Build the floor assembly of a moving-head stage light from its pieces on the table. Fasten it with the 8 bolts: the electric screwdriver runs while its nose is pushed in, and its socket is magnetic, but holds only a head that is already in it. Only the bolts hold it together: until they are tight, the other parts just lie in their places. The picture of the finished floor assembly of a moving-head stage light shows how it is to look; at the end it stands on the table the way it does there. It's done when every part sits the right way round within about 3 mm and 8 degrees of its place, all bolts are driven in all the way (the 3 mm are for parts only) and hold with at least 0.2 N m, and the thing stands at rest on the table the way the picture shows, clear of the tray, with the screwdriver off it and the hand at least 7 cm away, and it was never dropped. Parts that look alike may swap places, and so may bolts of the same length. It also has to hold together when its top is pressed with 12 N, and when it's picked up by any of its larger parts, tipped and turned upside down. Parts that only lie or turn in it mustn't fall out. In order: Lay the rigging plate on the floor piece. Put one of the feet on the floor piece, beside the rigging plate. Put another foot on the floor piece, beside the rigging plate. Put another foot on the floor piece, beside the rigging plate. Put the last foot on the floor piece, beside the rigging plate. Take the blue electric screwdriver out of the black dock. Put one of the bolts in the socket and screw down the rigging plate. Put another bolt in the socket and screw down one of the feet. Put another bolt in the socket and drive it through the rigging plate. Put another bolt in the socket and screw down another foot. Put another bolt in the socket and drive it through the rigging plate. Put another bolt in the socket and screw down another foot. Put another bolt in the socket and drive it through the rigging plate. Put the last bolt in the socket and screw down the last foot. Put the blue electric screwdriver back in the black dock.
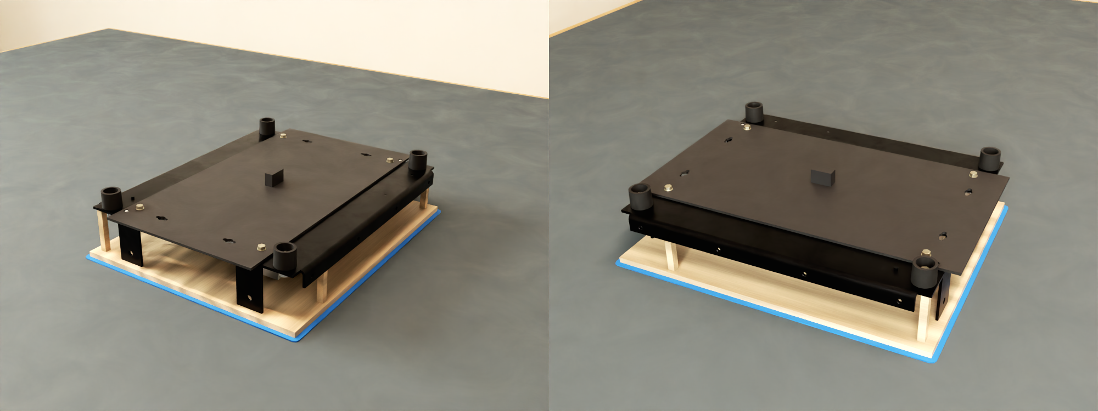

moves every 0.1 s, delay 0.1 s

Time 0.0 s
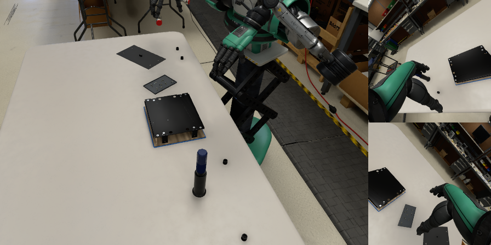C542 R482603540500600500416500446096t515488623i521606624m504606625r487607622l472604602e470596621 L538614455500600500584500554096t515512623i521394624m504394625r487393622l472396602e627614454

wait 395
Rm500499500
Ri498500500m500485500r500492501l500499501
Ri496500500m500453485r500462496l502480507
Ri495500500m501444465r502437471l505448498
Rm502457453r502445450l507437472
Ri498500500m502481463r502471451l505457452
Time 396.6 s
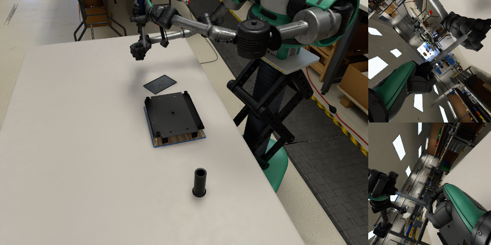C542 R457638526557468424421503439000t517541606i519553608m506545562r490543556l478542551e531641595 L441601528401507515485487402000t535436603i520462568m505463568r491467563l478469561e551586447

R501500500500513500500 Lr498490488l501492487
R502500500500513500500
R502499500500513500500 Ll500492487
R502499500500513500500 Lr499490488l499490486
R502499500500513499500
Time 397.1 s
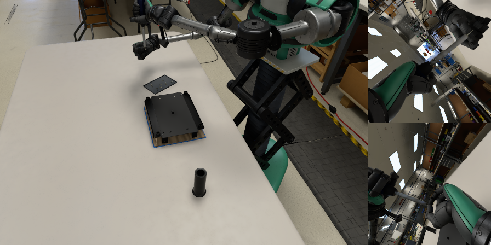C542 R457638525538469413409503459000t517541606i519553608m506545562r490543556l478542551e543646597 L441601528401507515485487402000t535436603i520462568m505463568r490467563l478469561e551586446

R501499500500513499500
R501499500499513500500e521505499
R502499500500513500500
R502499500500512500500
R502499500500511500500
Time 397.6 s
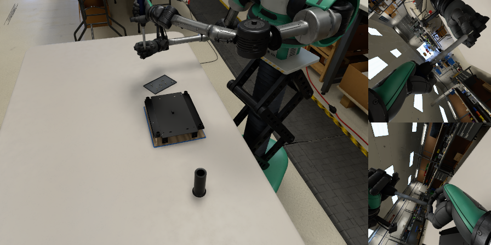C542 R456638525516469406402504482000t517541606i519553608m506545562r490543556l478542551e554648597 L441601528401507515485487402000t535436603i520462568m505463568r490467563l478469561e551586447

R501499500500511500500
R501500500500511500500
R501499500500510500500
R501499499500510500500
R501499499500509500500 Lm501491490
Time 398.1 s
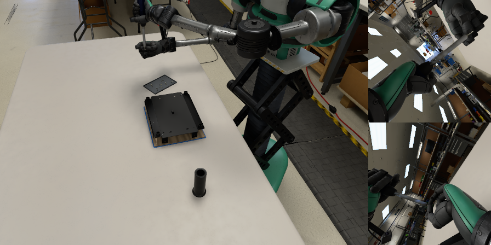C542 R456638525498469405400503500000t517541606i519553608m506545562r490543556l478542551e563651592 L441601528401507515485487402000t535436603i520462568m505463568r490467563l478469561e551586447

R502499499500509500500 Lr500490488
R502500499500509500500
R501500499500506499500t502505497 Lm500491490
R501501500500503500500
hold
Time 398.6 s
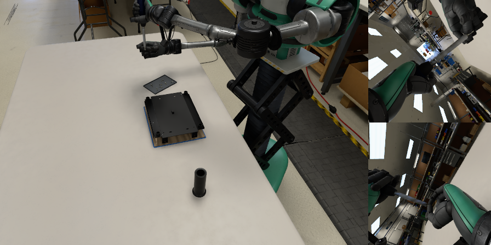C542 R456638525485469406401504514000t517541606i519553608m506545562r490543556l478542551e568652588 L441601528401507515484487402000t535436603i520462567m506463568r491467563l478469561e551586447

R501502500
Rt501505497
Lr499490489
R500500500
hold
hold
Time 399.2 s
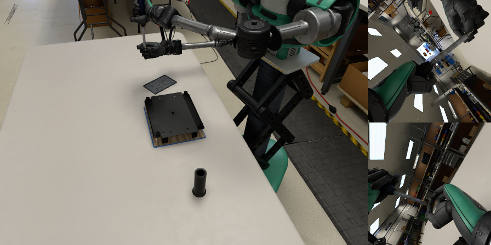C542 R456639525485469406401504515000t518541606i519553608m506545562r490543556l478542551e568652587 L441601528401506515485487402000t535436603i520462568m505463568r491467564l478469561e551586447

Lm499491490
hold
Ll498490487
R500501500
R500502500
R500502500 Lm500491490l499490487
Lr498490488
R501501501
hold
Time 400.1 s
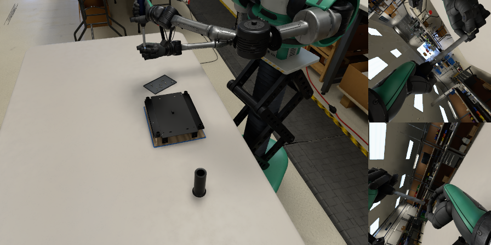C542 R456639525485469406401503515000t518541606i519553608m506545562r490543556l478542551e568652587 L441601528401506515485487402000t535436603i520462568m505463568r490467564l478469561e551586447

hold
Lr499490488
hold
Ll500490487
hold
hold
hold
hold
hold
Lm501491490r500490488
Ll499490487
hold
Lm500491490
hold
Lr499490488
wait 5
Lm499491490
hold
hold
Li500492492
hold
hold
Lm500491490r498490488
hold
Li501493491
Lr499490488
hold
hold
Ll499490487
hold
hold
Li501493491
Lm501491490
hold
Lr500490488
hold
hold
Lm500491490
hold
hold
hold
hold
Lm499491490
Lr499490487
hold
Li501493491
hold
hold
hold
hold
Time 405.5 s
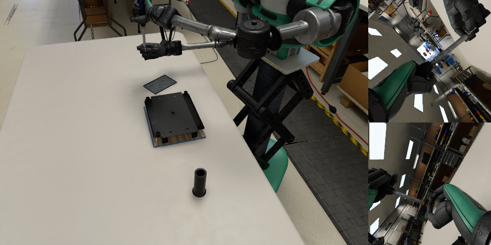C542 R456640525485469406401504515000t518541606i519553608m506545562r490543556l478542551e568652587 L441601528401506515485487402000t535436603i520462568m505463568r490467563l478469561e551586447

Lr498490488
Lm500491490
hold
R500499500 Lr499490488
R500497500
R500496500
R500496500
R500496500
hold
Lm501491490
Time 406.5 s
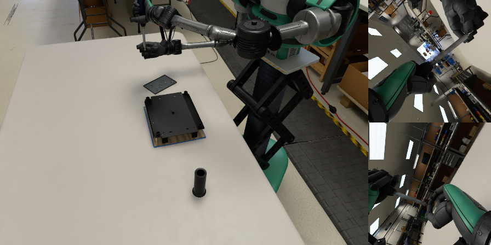C542 R456638525485469406401503515000t518541606i519553608m506545562r490543556l478542551e568652588 L441601528401506515485487402000t535436603i520462568m505463568r490467563l478469561e551586447

hold
hold
hold
hold
Ll499490486
Lr500490488
Lm500491489
hold
hold
Lm499491490
hold
hold
Lr499490488
Ll499490487
hold
hold
hold
Lm500491490
hold
Lr498490489
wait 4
R500498500
R500498500500497500500
R500498500500493500500 Lr499490488
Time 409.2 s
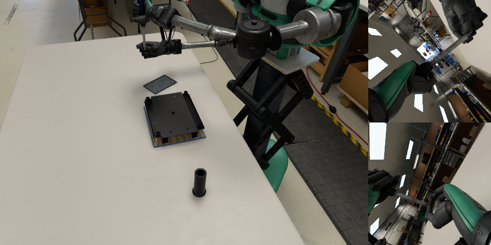C542 R456638525486469406401504513000t518541606i519553608m506545562r490543556l478542551e567652588 L441601528401506515485487402000t535436603i520462568m505463568r490467563l478469561e551586447

R500499500500491500500
R500499500499491500500
R499499500500491500500
R499499500500490500500 Lr500490488
R499499500500489500500
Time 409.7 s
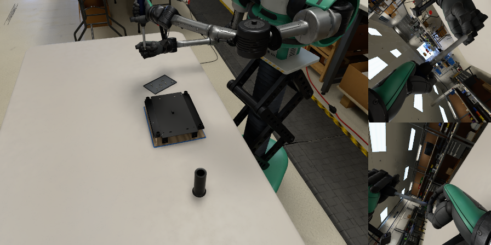C542 R456638525502468405400504497000t518541606i519553608m506545562r490543556l478542551e560650593 L441601528401507515485487402000t535436603i520462568m505463568r491467563l478469561e551586447

R500499500500489500500
R500499500500489501500e481494511
R499499500500488501500
R499499500500488500500
R499499500500488500500
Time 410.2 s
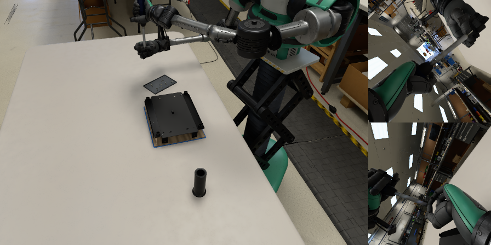C542 R456638525522468408403503476000t518541606i519553608m506545562r490543556l478542551e550647597 L441601528401507515485487402000t535436603i520462568m505463568r491467563l478469561e551586447

R499499499500487500500
R499499499501487501500 Ll500489487
R499499499501487501500
R499499500500487500500 Lr499490488
R499499500500487500500 Ll499490487
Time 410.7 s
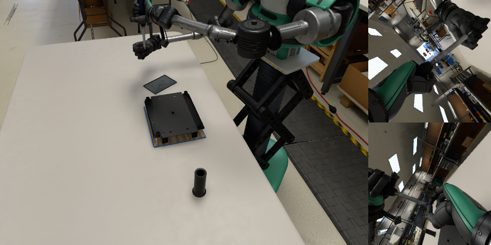C542 R456638525544468416412503452000t518541606i519553608m506545562r490543556l478542551e539644597 L441601528401506515485487402000t535436603i520462568m505463568r491467563l479469561e551586447

R500499500500487500500 Lm501491491
R500499499500487501500
R500499500500488501500
R500499500500488500500
R500499500501489500500 Lm500491490
